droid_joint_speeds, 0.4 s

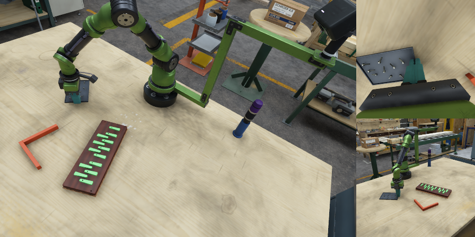R joints 7 37 -41 114 24 48 -39, 292 -246 775, 0 0 -100, 70 72 -1, 3. Camera 654 378 1460, -62 -24 -74, -53 83 18

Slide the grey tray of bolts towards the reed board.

[-0.01, 0.00, 0.00, 0.00, -0.01, 0.01, 0.01, 0.86]
